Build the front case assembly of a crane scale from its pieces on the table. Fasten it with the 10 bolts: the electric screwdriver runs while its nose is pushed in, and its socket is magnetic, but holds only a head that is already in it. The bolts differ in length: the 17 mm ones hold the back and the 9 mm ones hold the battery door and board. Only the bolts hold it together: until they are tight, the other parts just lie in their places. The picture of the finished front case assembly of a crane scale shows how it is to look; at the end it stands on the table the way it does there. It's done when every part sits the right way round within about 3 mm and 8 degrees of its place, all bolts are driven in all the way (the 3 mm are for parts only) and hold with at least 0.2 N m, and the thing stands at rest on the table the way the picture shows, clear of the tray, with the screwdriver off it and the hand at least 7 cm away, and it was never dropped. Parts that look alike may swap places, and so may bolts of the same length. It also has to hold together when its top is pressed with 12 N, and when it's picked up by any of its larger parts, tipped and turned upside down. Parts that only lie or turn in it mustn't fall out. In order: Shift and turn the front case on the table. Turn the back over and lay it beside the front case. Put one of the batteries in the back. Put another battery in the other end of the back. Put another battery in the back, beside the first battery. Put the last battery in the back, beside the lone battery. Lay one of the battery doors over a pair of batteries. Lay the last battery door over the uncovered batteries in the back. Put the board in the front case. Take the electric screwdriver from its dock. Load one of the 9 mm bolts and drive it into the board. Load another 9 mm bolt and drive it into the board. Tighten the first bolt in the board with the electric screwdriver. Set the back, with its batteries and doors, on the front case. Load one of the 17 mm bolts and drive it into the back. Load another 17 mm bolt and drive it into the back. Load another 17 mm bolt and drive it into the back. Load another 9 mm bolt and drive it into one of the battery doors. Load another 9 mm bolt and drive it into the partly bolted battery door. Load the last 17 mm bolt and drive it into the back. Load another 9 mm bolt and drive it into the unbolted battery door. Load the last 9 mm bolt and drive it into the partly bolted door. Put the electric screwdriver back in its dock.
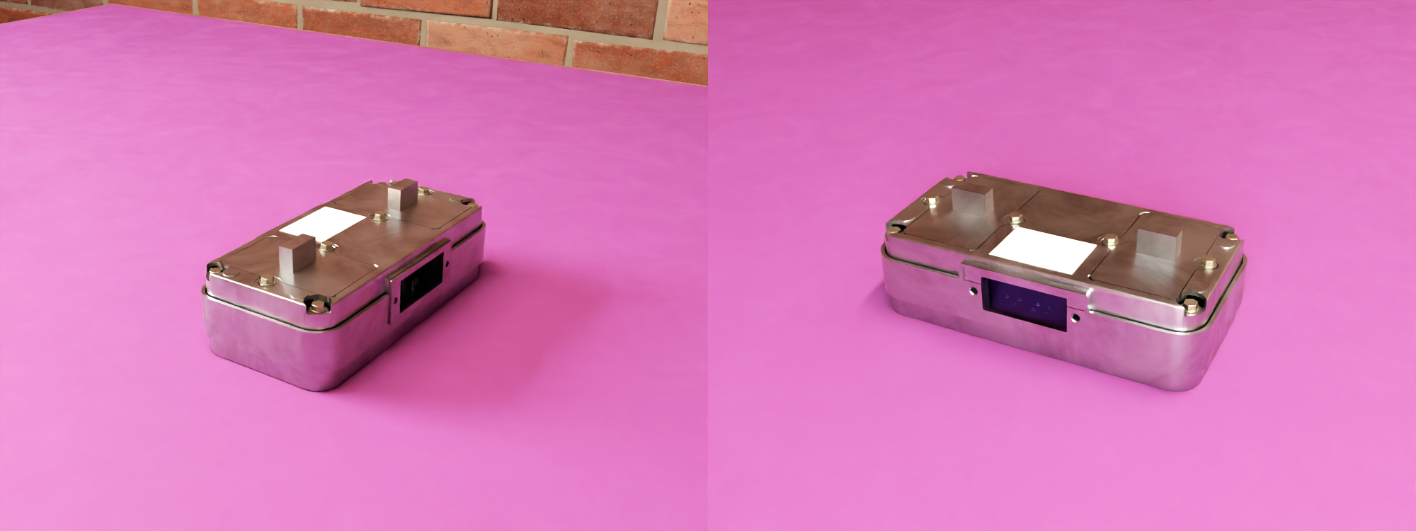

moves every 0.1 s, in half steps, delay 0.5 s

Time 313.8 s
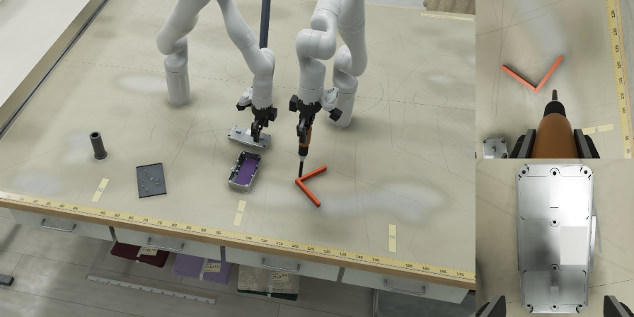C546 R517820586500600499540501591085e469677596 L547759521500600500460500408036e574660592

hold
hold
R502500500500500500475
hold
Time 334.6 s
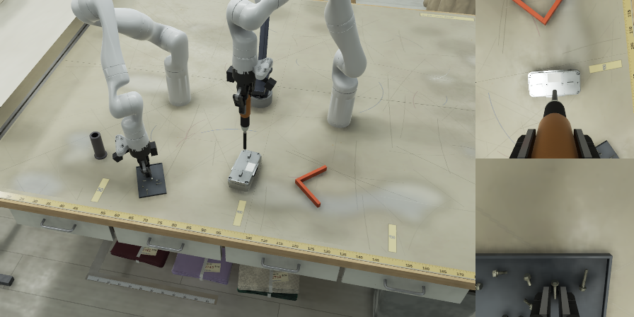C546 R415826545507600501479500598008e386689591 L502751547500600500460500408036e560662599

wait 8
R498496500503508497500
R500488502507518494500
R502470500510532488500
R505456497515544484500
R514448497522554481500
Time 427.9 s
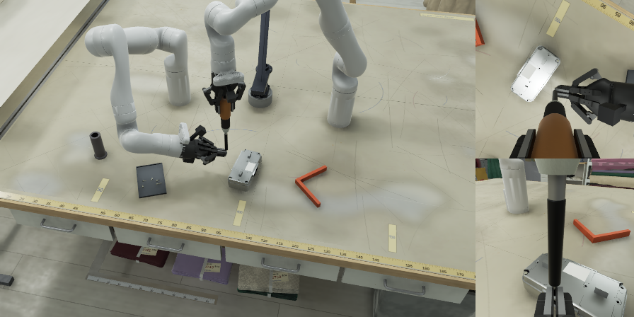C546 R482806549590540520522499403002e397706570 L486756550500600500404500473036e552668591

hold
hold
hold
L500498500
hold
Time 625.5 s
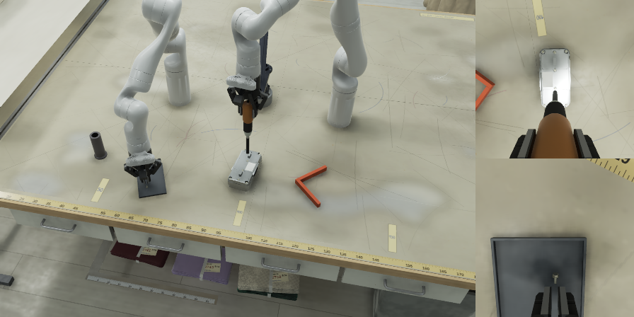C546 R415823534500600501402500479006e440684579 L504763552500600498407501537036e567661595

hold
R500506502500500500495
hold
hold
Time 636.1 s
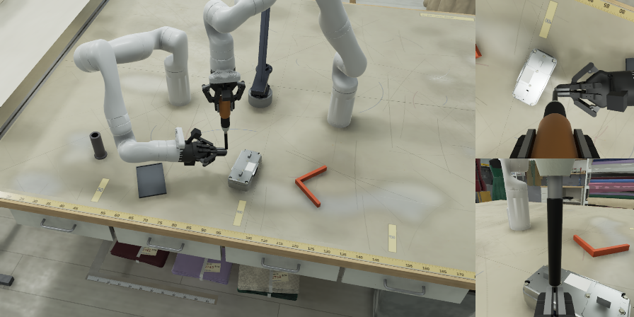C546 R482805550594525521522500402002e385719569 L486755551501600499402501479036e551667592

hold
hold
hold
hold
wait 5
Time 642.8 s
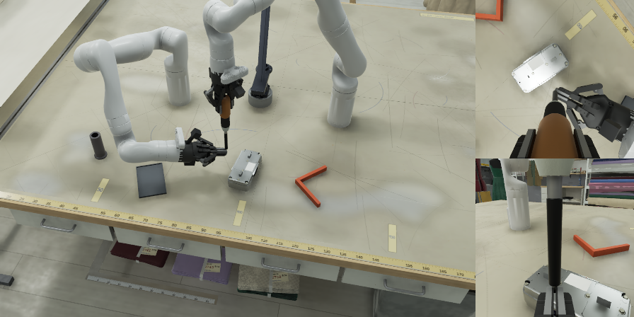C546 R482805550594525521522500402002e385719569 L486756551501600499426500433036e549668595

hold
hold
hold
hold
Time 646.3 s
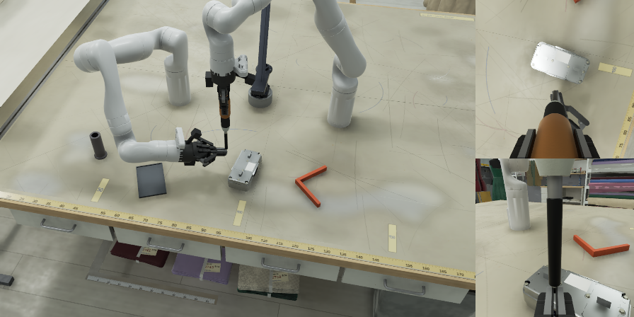C546 R482805550594525521522500402002e385719569 L485756551501600501499501400036e546669598

L500500500500558500500
L500500500500546500500
L498498500500524500500
L500498500500506500500
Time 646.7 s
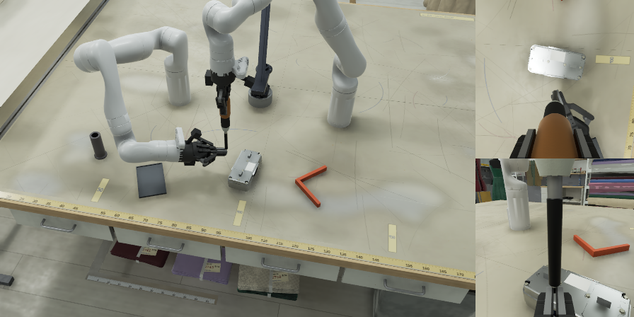C546 R482805550594525521522500402002e385719569 L485756551501600500477501403036e547668597

hold
hold
hold
hold
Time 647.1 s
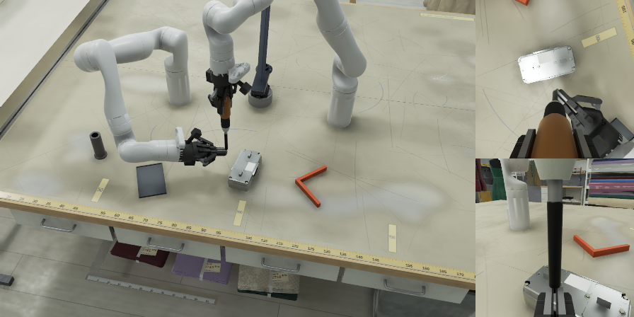C546 R482805550594525521522500402002e386719569 L485756551502600500441501419036e548668596

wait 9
R500502500500500500514
R500502500500500500506
hold
hold
hold
hold
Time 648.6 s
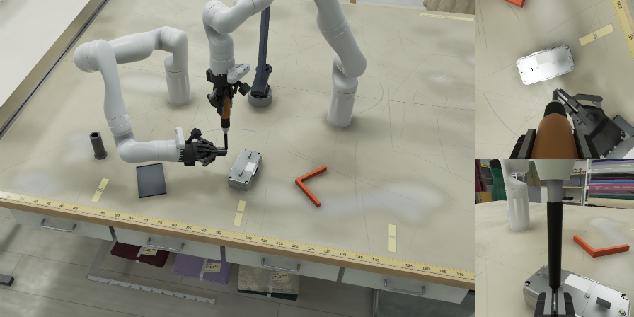C546 R482805550595525521522500402002e385719569 L485756551502600500439501421036e548668595

hold
L502498500
L504496501
R495500505498500502500 L509496502
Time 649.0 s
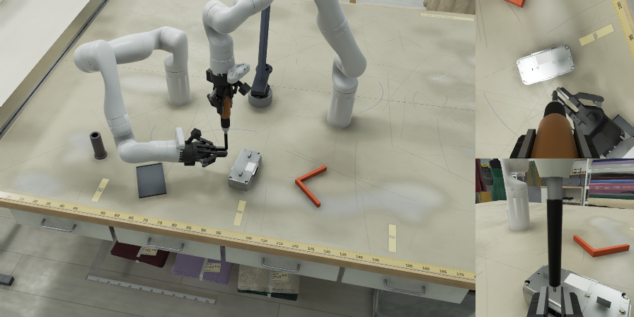C546 R482805550595525521522500402012e385719569 L485756551502600500439501421036e548668595

R488502513493500508500 L515496503
R494504511486500519500 L530498508
R512506510476500530500 L546498514
R546502496471498537500 L559510528
R573504480472498541500 L569522542
R588504471474496539500 L569530546
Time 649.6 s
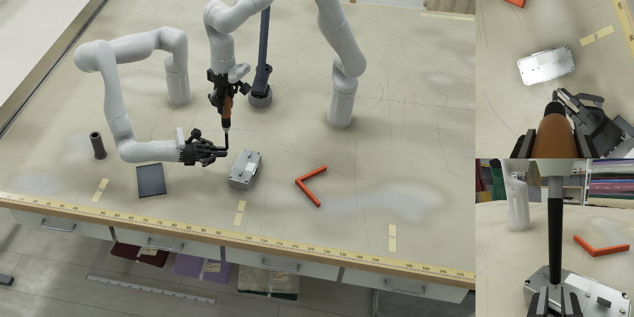C546 R482805550594525522522500403012e385719569 L486756551502600500439501421036e549667596

R582510474477496536500 L560528542
R562518482485498524500 L541530528
R538528496492500512500 L519530512
R516534499497502505500 L504526501
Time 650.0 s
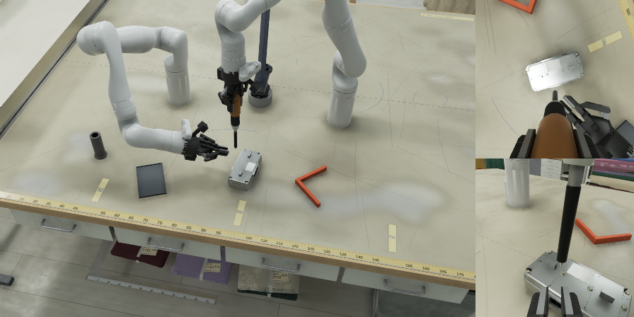C546 R485807552588545516523489403012e393704573 L495757554501600500439501421036e557663599

R513528503e494522483 L500520500
R504524501 L500512500
R500522500
R500518498
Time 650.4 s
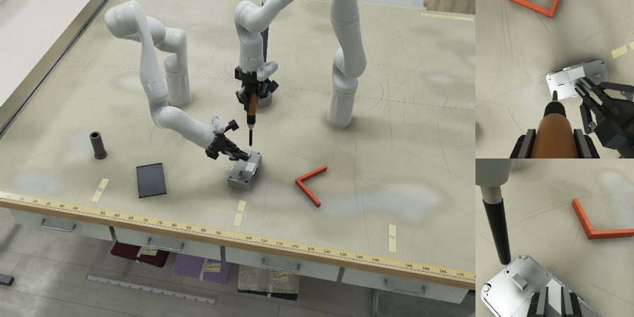C546 R502809547574566510530480407012e415691575 L507764563501600499439500421036e568658605

R497520497
R497522497
hold
hold
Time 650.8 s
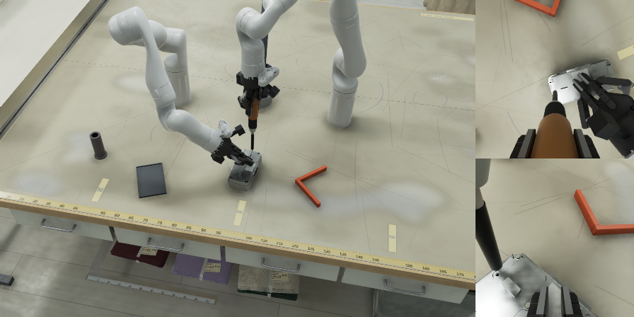C546 R505815547573568509530479407012e415695571 L508769563502600500439501421036e567659605

hold
hold
hold
hold
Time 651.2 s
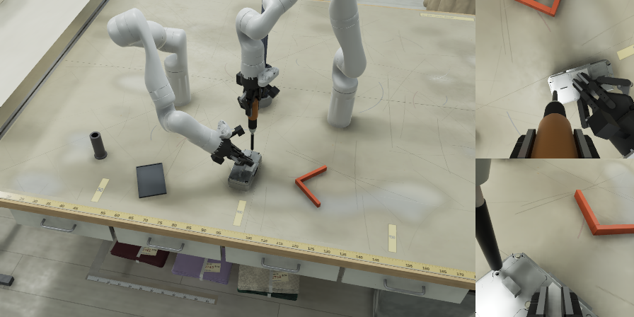C546 R505815547573567509530479407012e415696571 L508769563502600500439501421036e567659604

hold
hold
hold
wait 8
L500500500
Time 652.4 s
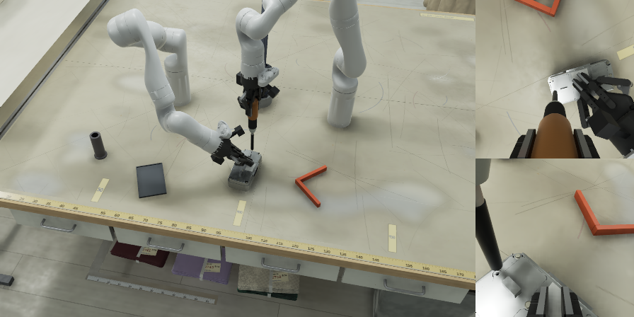C546 R505815547573567509530479407012e415696571 L508769563502600500439501421036e567659604

L498504500
L498506500
L498508500
L498506500
L498506500
L500504500
hold
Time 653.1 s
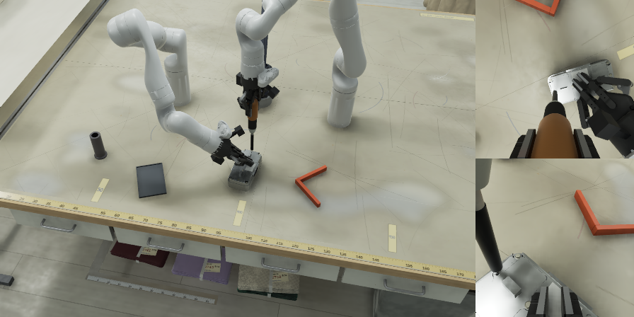C546 R505815547573567509530479407012e415696571 L508769563502600500439501421036e567659604

hold
hold
hold
hold
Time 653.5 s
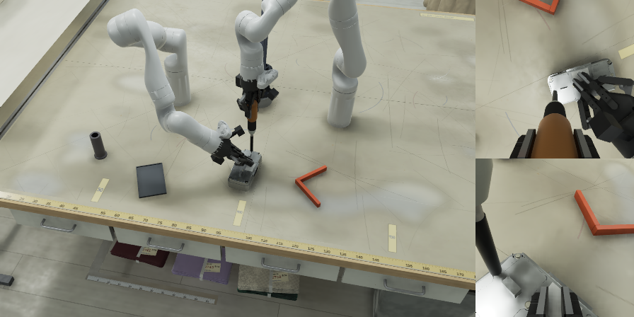C546 R505815547573567509530479407012e415696571 L508771563502600500439501421036e565659604

hold
hold
hold
hold
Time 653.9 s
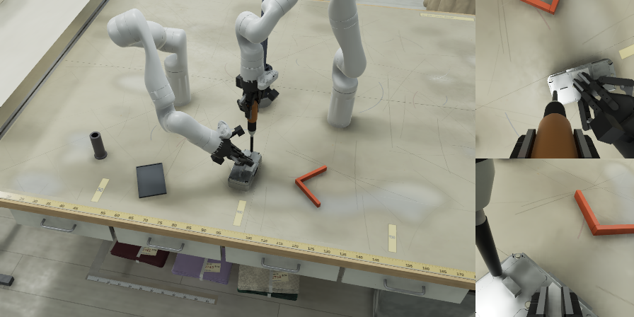C546 R505815547573567509530479407012e415696571 L508772563502600500439501421036e566659604

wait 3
L500500500
L500502502
L502504502
L502506500
L502506500
L502508500
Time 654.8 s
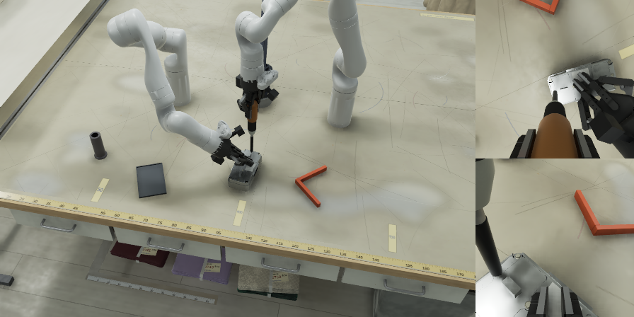C546 R505815547573567509530479407012e415696571 L508772563502600500439501421036e566659604

L502510502
L502510502
hold
hold
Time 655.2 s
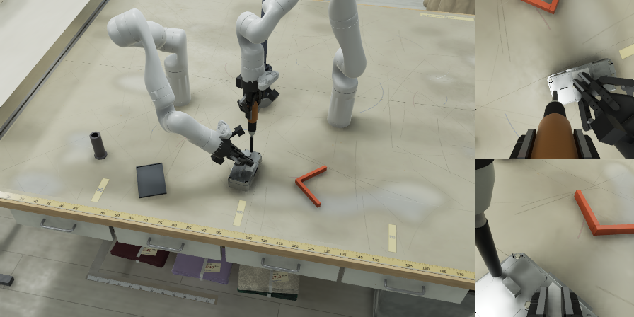C546 R505815547573567509530479407012e415696571 L508772563501600500439500421036e566659604

L500510502
hold
hold
hold
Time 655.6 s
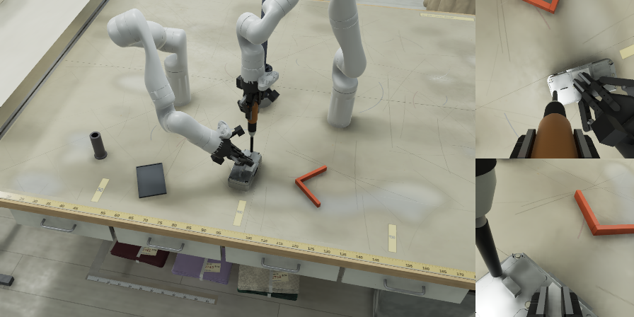C546 R505815547573567509530479407012e415696571 L508773563501600500439500421036e566659604

hold
hold
L502510502
hold
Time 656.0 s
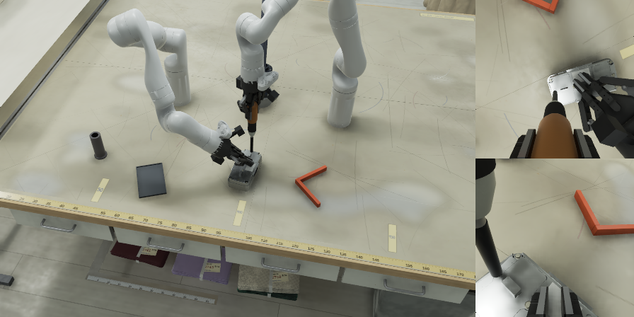C546 R505815547573567509530479407012e415696571 L508773563501600499439500421036e566659604

L502510502
hold
hold
L502510502
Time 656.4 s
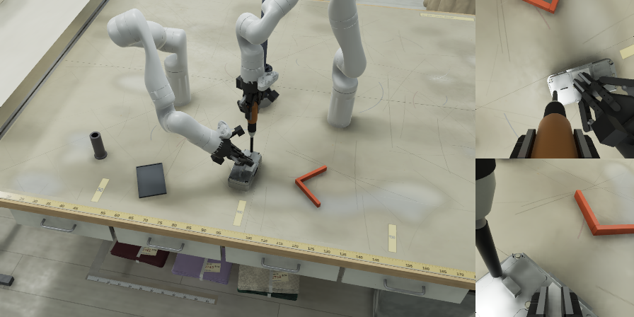C546 R505815547573567509530479407012e415696571 L508773563501600499439500421036e565659604

hold
hold
hold
L503510503
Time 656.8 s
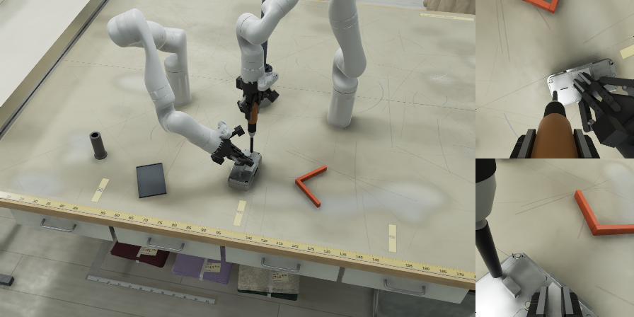C546 R505815547573567509530479407012e415696571 L508773563501600499439500421036e565659604

hold
hold
hold
hold
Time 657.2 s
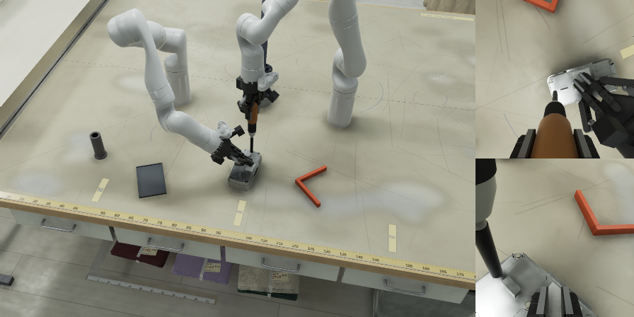C546 R505815547573567509530479407012e415696571 L508773563501600499439500421036e565659604

L502510502
hold
L502510502
hold
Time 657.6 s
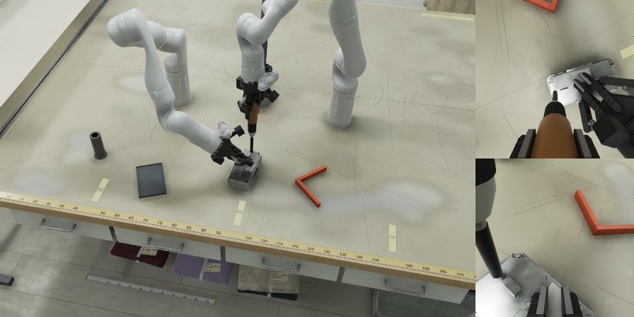C546 R505815547573567509530479407012e415696571 L508774564501600499439500421036e566659604

hold
hold
hold
hold
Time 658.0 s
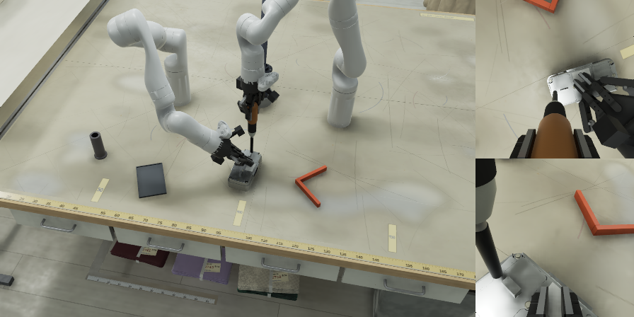C546 R505815547573567509530479407012e415696571 L508774564501600499439500421036e566659604

hold
hold
hold
hold
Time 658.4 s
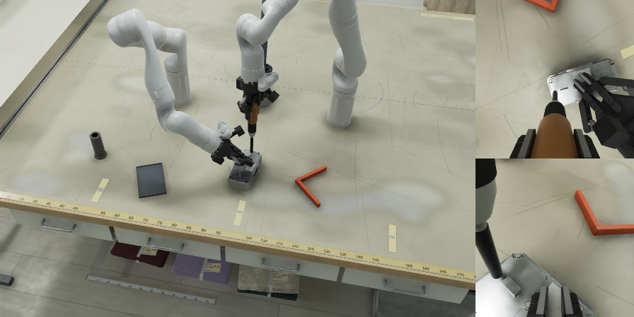C546 R505815547573567509530479407012e415696571 L508774564501600499439500421036e565659604

hold
hold
hold
hold
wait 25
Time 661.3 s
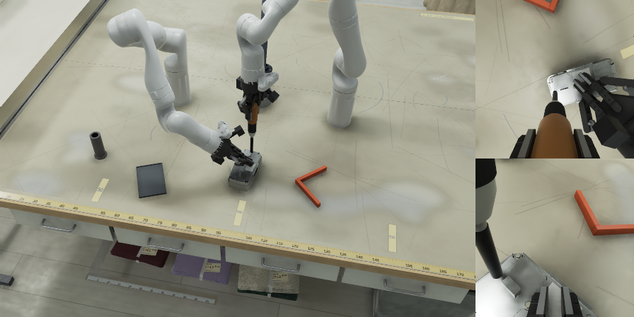C546 R505815547573567509530479407012e415696571 L508774564501600499439500421036e566659604

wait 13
L500504502
L500498500
L500490500
L500484500
L500468500
L500456498
R497518497 L500458498
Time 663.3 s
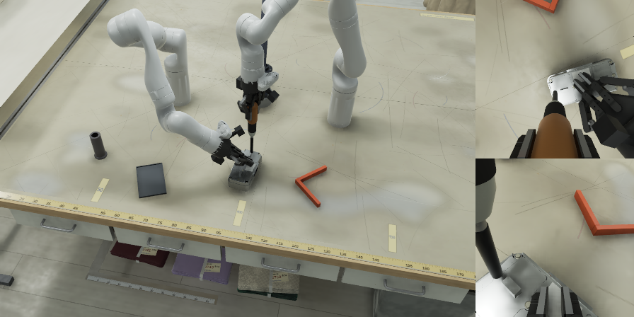C546 R505815547573567509530479407012e415696571 L508773564501600499439500421036e566659604

R497510497 L500466498
R497498497 L500480498
R495484495 L498490498
R490466494
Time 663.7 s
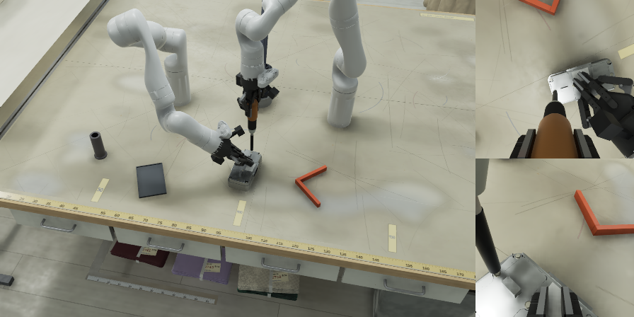C546 R505815547573567509530479407012e415696571 L508769564502600500439501421036e566659604

R489456496
R489462496
R493474497
R496484499
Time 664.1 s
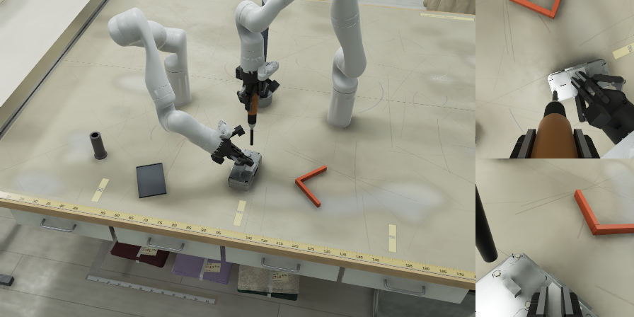C546 R505815547573568509530480407012e416696571 L508763563502600500439501421036e568658605

hold
hold
hold
hold
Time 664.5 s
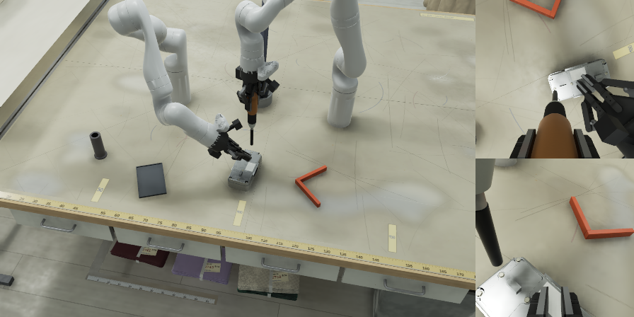C546 R502806546573568508530479407012e416689577 L508763563502600500439501421036e568658605

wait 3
R498498500
R495492503500502500500
R483482506502508500500
R468468511505512497500
R454456514507516494540 L498498500500502500500
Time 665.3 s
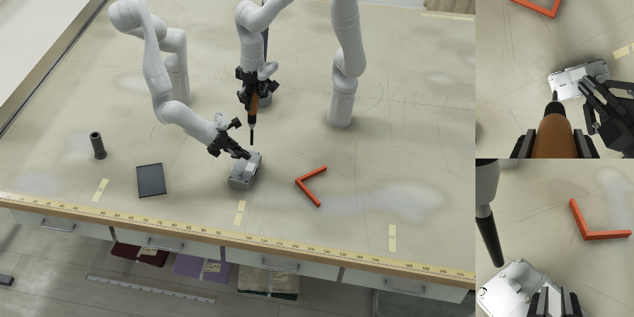C546 R502805546573568508530479407012e416688577 L508763563502600500439501421036e568658605

R445444518507520492540 L489496498500506500500
R441434521508522492540 L476496495500512500500
R437432522510524492534 L459496489500522500500
R440434523510524490500 L441498484500532500500e448520485
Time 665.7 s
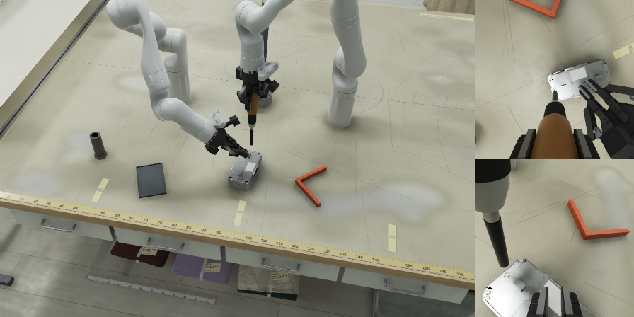C546 R500803547573568506526480406012e415686579 L508763563502600500439501421036e568658605

R440434523510522488500 L424496480500540500500
R438432524512522487500 L418496479500544500500
R435434522512522489500 L424496482500542500500
R441440521512520489500 L439496485500534502500
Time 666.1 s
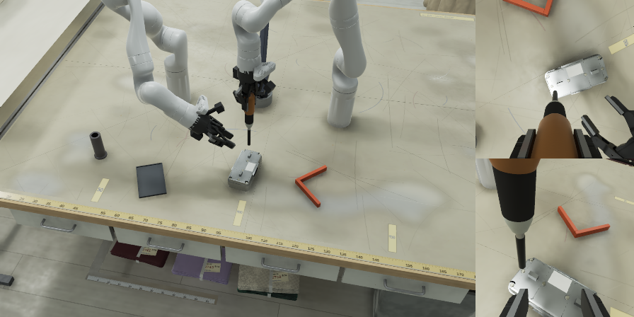C546 R488790551577564498511485402053e408677592 L504763562502600500434501425036e567659604

R459452517510518488500 L457496489498522502500
R480468511508514490500 L474498493498512502500
R499488504
R510504500502502498500 L498498498500502500500
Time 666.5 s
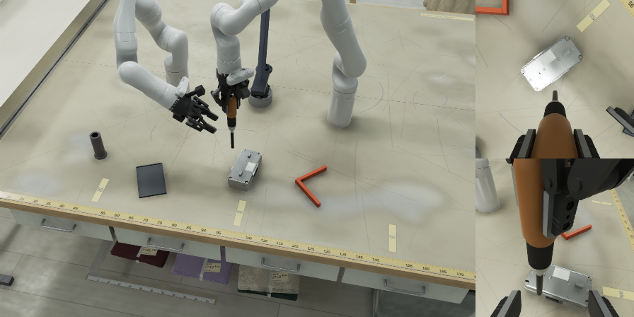C546 R474776556581558489492492401063e404668610 L489762558502600499415502448036e554665599

hold
hold
hold
hold
